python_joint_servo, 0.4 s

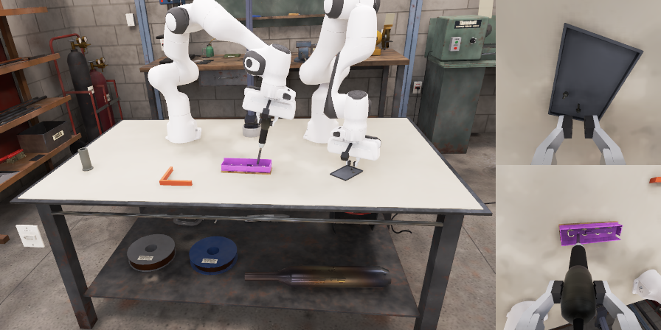R joints 45 24 10 102 -11 67 -117, 439 117 219, -3 -22 -98, -7 -97 22, 35. L joints -36 17 13 157 -31 8 -18, 420 456 36, 0 0 -100, -44 -90 0, 14. Camera 1770 240 674, -89 -14 -43, -13 99 -5
right.servo_j([0.779, 0.412, 0.169, 1.774, -0.187, 1.163, -2.037])
right.gripper.move(0.035)
left.servo_j([-0.622, 0.291, 0.233, 2.742, -0.544, 0.132, -0.318])
left.gripper.move(0.014)

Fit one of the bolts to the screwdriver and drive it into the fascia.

right.servo_j([0.781, 0.409, 0.167, 1.786, -0.197, 1.144, -2.032])
right.gripper.move(0.000)
left.servo_j([-0.623, 0.291, 0.234, 2.742, -0.543, 0.132, -0.319])
